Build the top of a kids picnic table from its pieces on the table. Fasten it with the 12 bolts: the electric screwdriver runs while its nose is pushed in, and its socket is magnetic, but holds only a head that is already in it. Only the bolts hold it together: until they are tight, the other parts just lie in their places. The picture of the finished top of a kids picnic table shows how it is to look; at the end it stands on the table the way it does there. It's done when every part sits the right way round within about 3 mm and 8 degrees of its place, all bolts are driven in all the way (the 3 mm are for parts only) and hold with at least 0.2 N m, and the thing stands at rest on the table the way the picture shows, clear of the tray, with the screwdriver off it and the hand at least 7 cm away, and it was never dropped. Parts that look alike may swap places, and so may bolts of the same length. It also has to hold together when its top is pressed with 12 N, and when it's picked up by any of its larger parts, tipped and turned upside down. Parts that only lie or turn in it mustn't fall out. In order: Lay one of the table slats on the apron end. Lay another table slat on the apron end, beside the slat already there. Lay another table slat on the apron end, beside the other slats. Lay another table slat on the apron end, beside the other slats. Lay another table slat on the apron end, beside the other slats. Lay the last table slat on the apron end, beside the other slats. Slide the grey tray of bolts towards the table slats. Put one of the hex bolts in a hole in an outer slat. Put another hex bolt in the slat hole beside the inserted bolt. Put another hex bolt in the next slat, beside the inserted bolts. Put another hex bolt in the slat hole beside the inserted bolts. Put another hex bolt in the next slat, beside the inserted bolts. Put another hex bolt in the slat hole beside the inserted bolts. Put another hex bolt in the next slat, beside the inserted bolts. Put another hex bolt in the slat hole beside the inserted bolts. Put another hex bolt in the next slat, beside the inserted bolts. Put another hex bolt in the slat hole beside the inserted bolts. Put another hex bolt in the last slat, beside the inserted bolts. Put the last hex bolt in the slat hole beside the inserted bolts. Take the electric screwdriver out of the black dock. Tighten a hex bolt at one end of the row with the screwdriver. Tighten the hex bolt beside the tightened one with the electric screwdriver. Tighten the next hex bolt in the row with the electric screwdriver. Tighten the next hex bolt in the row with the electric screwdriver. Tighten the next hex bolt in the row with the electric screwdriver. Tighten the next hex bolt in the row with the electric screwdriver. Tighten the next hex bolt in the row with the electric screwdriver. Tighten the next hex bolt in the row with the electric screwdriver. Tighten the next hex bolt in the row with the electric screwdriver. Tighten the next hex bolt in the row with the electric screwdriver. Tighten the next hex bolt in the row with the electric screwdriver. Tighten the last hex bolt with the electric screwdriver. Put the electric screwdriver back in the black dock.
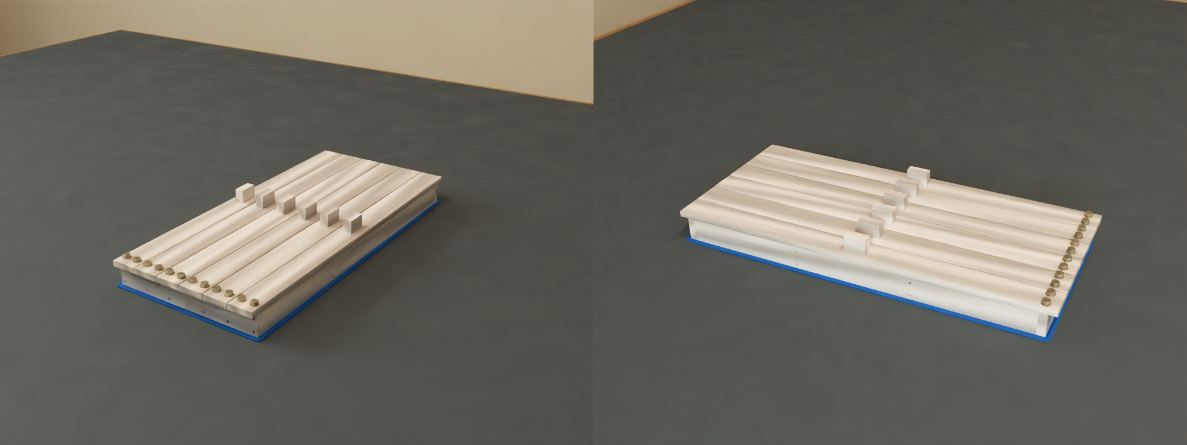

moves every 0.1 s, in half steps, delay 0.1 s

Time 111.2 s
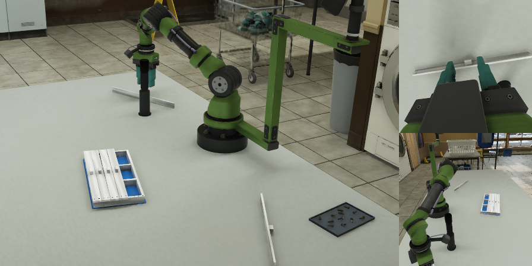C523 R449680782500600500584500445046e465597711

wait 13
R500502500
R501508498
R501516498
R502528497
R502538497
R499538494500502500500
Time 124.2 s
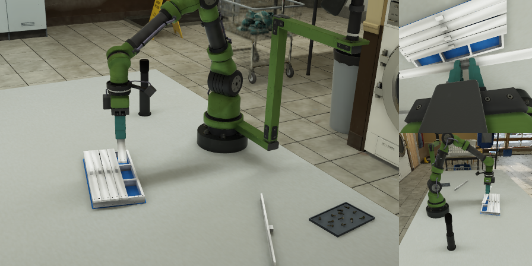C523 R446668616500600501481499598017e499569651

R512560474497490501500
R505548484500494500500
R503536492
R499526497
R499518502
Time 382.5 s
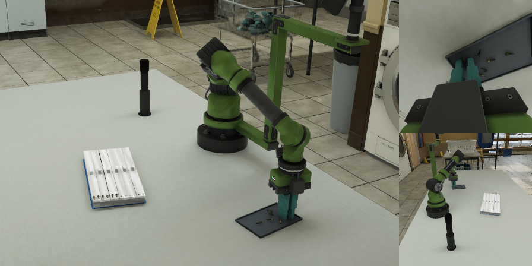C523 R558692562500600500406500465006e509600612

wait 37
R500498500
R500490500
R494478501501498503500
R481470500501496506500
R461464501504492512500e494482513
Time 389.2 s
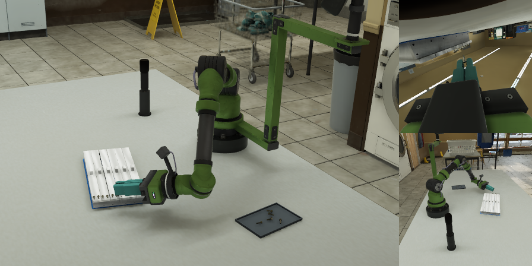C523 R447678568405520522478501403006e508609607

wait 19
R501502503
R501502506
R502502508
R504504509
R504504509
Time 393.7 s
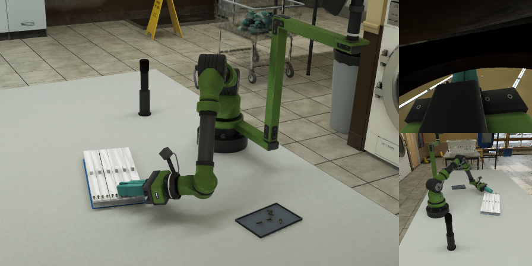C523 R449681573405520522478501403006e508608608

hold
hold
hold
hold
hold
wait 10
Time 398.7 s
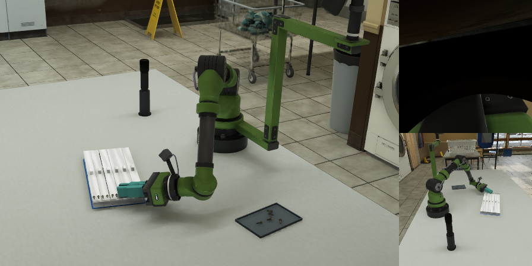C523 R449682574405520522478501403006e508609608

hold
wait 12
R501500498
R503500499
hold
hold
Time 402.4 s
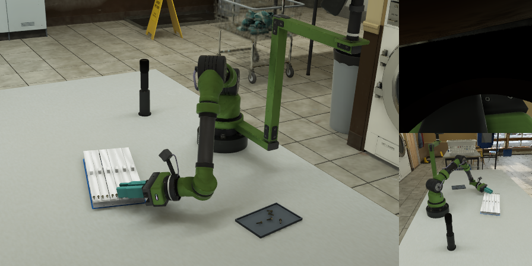C523 R449683574405520522478501403012e508609607

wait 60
R506494499
R514488497
R522476495499502497500
R535468494499508494500
R553466491496516488500
R572470491492526479500
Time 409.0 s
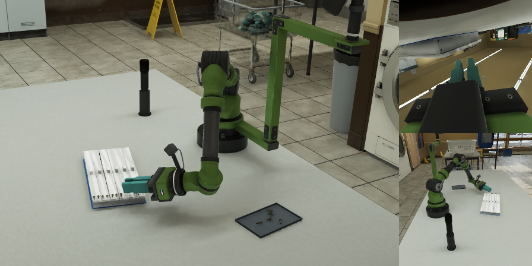C523 R454678573406522524475501403012e511605609

R589478491488534471500
R602486489484542469500
R610494487480544468500
R611498486477544469500e507512493
R611498483474546469500
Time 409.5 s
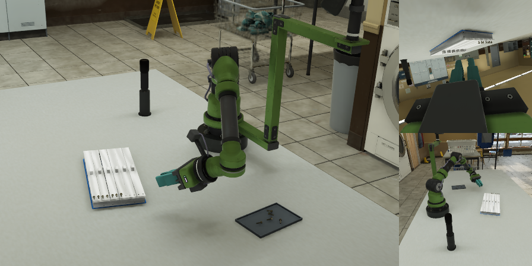C523 R479672570428550548445499417012e517603609

R610500480471548472500
R611504478468546475500
R611506478466546478500
R611508476464546482500
R608510472463546483500
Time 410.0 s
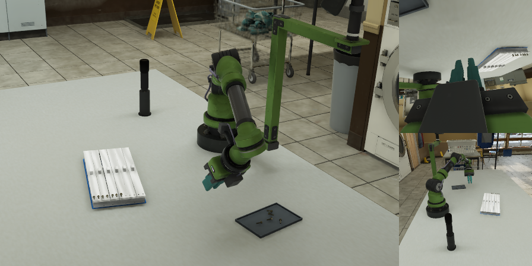C523 R514673564471581551412499452012e517604608

R605514472461546487500
R605516472459548490500
R604518471459546493500
R595518473462542497500e504480512
R579520477469536499500
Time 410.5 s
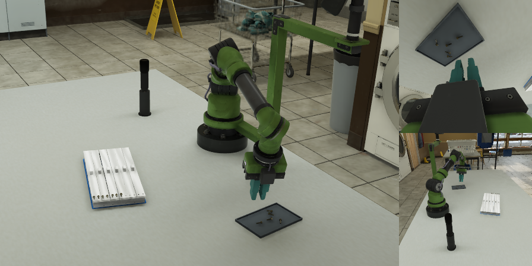C523 R543676557496597525400498493012e517598612

R557522482476528501500
R535520489484516499500
R515512495493508500500
R504506498
hold
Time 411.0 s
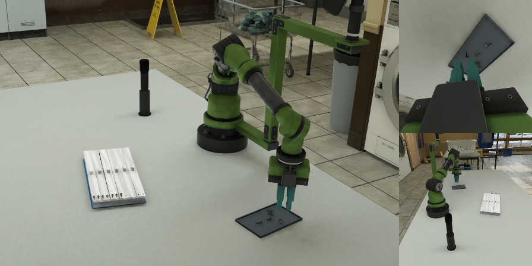C523 R554681554499600510401498512012e519597612

hold
hold
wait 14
R501504503
R500512507497500501500
R499522513
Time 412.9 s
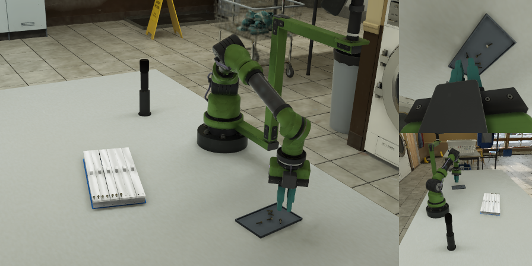C523 R554682554499600509401498512012e519597612

R496532521499500502500
R498536522499502502500
R499534516
R499526509
R500518504
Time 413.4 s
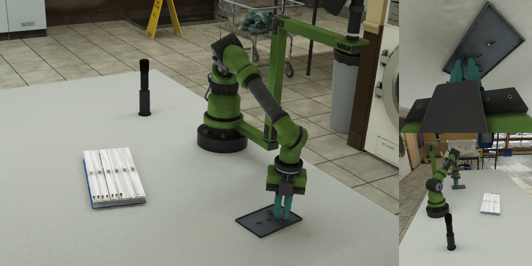C523 R554691559498600508401497513012e518597612

R501510503
hold
hold
R500500500499500502488
hold
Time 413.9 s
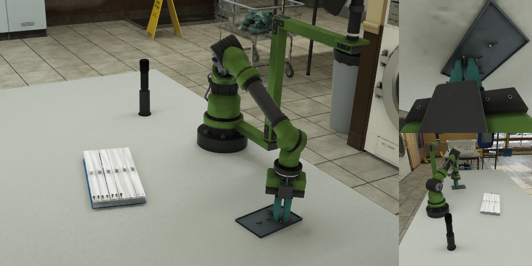C523 R554692559497600508401496513012e518598612

hold
hold
hold
hold
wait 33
R500494500
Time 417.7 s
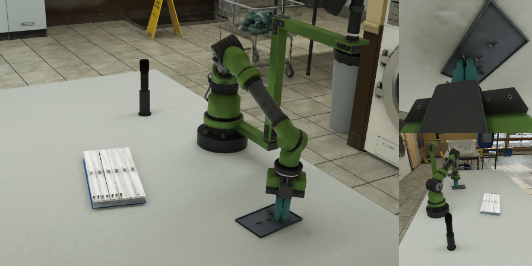C523 R554692559497600508401496513006e518598612

R500486500
R493478500503496499500
R479468503508490498500
R460462507517484499500
R433462512526474500500
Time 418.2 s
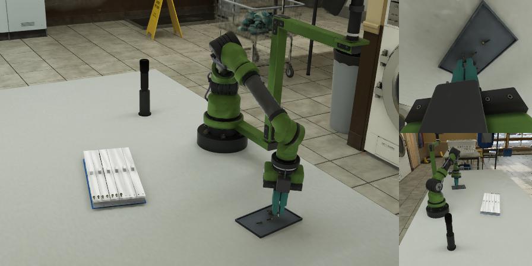C523 R549685560497599514400496505006e516596613

R414468516535464501500
R399474516540458504500
R392476516542456508500
R388478516544454514500
R386482515541454517500
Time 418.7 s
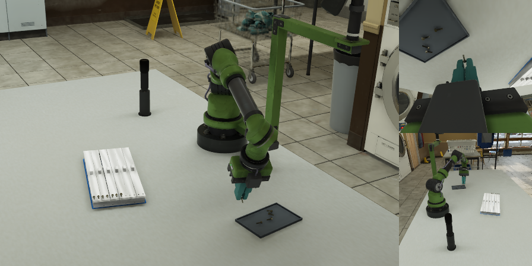C523 R521677564481587545406497466006e514602610

R384484514540454519500
R383486513540454523500
R384488511537454528500
R381488507534452532500
R380490506532452532500e496504500
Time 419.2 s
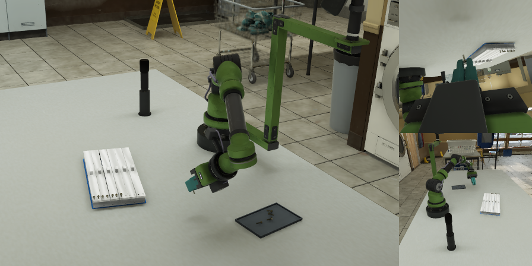C523 R489673567442560555430497429006e518608607

R379492503528454534500
R380494502526452538500
R388500500521454537500
R403508500516460534500
R422514503512466529500e479510499
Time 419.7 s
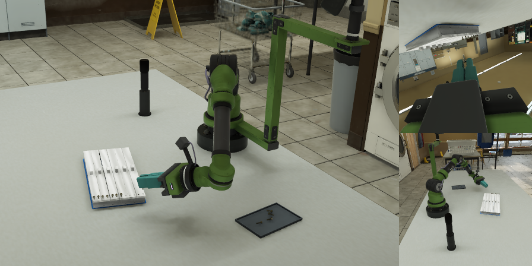C523 R460672567411527536462498408006e515608607

R447520504506476520500
R473524504502486511500
R490520505
R498512503
hold
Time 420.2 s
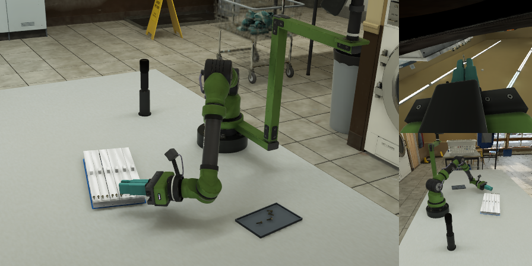C523 R450677569403513523477498403006e512611606

hold
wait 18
R501502506
R502504508
R504504509
R504504509
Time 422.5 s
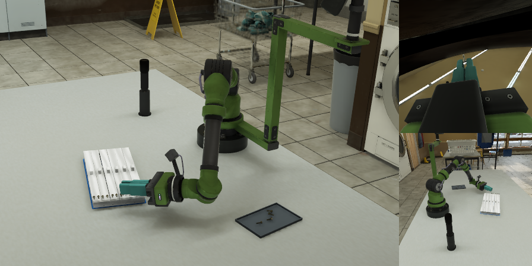C523 R451678570403513523477498403006e512611606

R504504509
R502504511
R502504511
R502504511
R504504509
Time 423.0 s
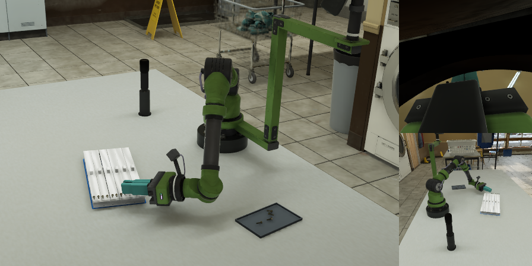C523 R452679573403513523477498403006e512610606

R502504508
R501504506
hold
R500504500
hold
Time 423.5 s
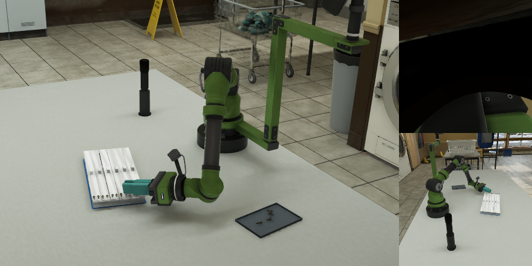C523 R452680574404513523477498403006e512610606

R500502500
R500502500
R500504500
hold
R498502499
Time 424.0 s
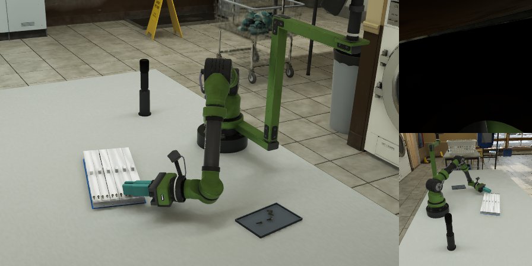C523 R452681574404513523477498403006e512610606

hold
R499504502
R499504502
R500504500
R498504499
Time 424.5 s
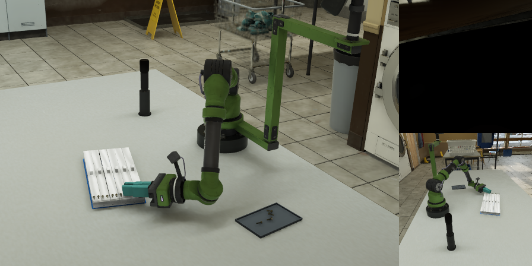C523 R452682574404513523477498403006e512611606

hold
hold
hold
hold
hold
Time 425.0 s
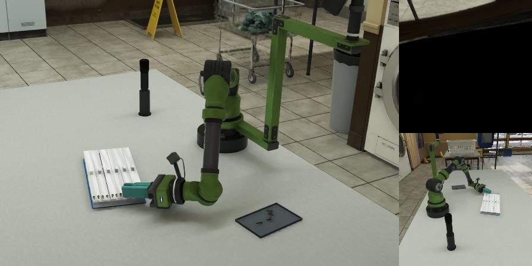C523 R451682574404513523477498403006e512611606

hold
hold
hold
hold
hold
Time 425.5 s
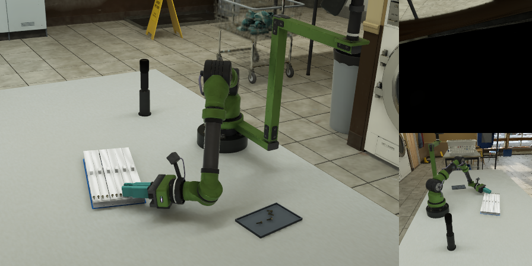C523 R451682574404513523477498403006e512611606

hold
hold
hold
hold
R500500500500498500514
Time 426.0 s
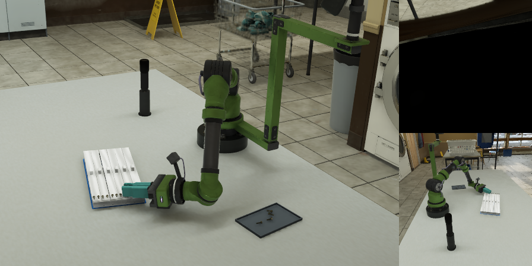C523 R451682574404513523477498403006e512611606

R500500500500498500506
hold
hold
hold
hold
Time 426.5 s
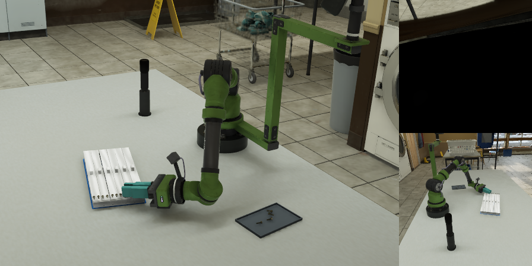C523 R451682574403513522478498403020e512611606

hold
hold
hold
hold
hold
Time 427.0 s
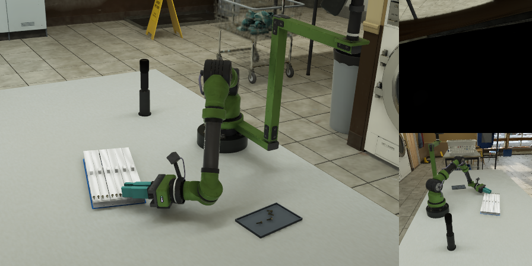C523 R451682574403513522478498403012e512611606

hold
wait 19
R506496499
R511490498
R519476496497502501500
R528462494492502497500
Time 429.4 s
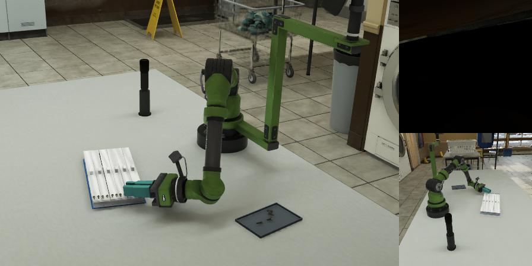C523 R454680574403513522477497403012e513609606

R537452490480504494500
R547446490468506491500
R555444488454512487500
R562444488443518485500e497442538
R565450487439522485500
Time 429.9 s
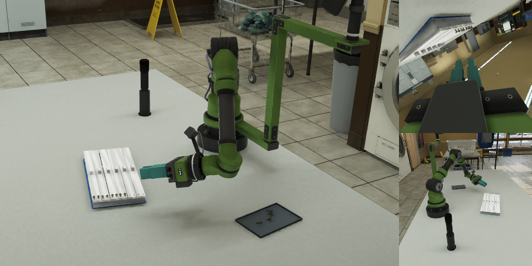C523 R466667571407529523469471409012e516597612

R567456488440524483500
R568468487443528482500
R568478487443530482500
R568490487444534483500
R569498485447538483500
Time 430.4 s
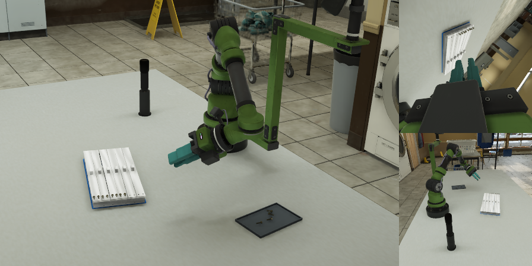C523 R487657567422558521439435454012e515586621

R571502486448540481500
R571502486451542480500
R571502486454546480500e490500501
R571504486456548479500
R571506486459550479500
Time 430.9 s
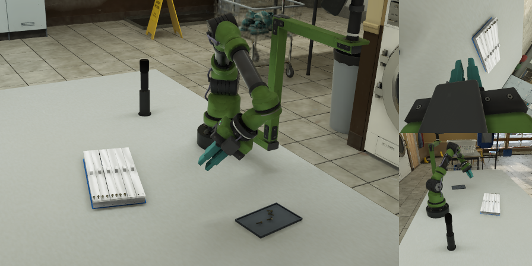C523 R505658564441579518421439509012e515585622

R571506486462552478500
R571512486465554477500
R571522486470556476500
R572536484473556476500
R572546484476558475500
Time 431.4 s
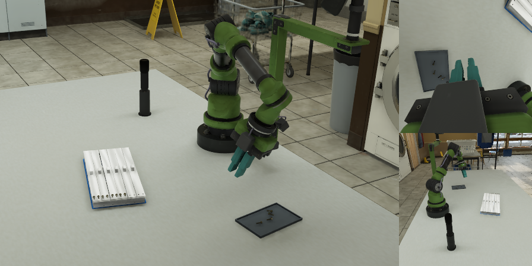C523 R525662560468594513431467565012e513586622

R572554484478560474500
R571558486483558475500e484526480
R560554488488550478500
R545548489490538482500
R529536492493524488500
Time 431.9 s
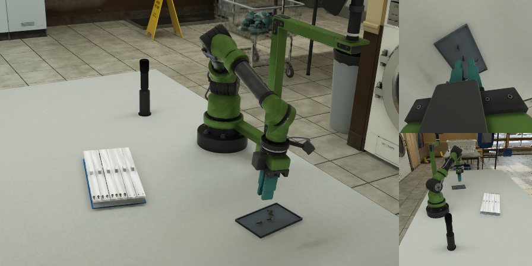C523 R543676556494600507469492595012e511592617

R515524498497514493500
R507512500
hold
hold
hold
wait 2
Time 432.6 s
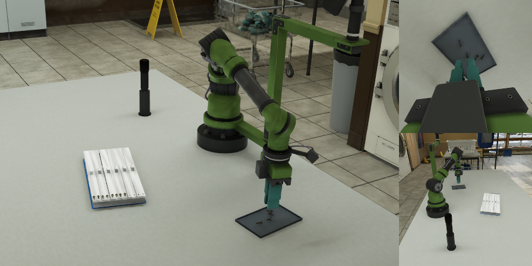C523 R546681556499600505478495597012e510595615

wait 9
R503508502
R507516504498500499500
R512528508497500498500
R517538511495500497500
R515540510497498498500
R511534505
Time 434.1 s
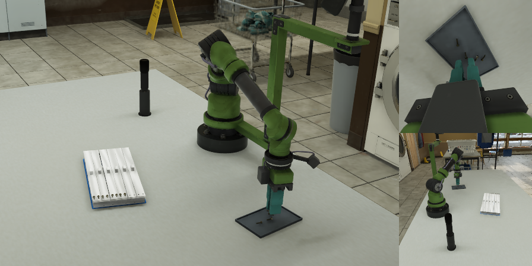C523 R549688558501600503477498597012e510596614

R506522502498500499500
R502512501
hold
R500502500
R500500500500500500488
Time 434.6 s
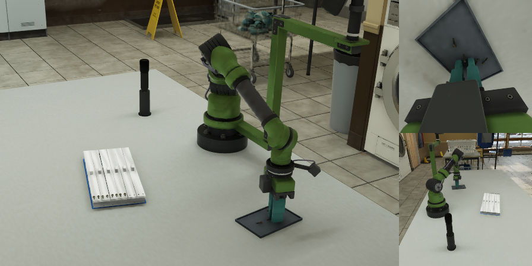C523 R551692558501600502477498597012e510598613

hold
hold
hold
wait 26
R500496500
R500488500
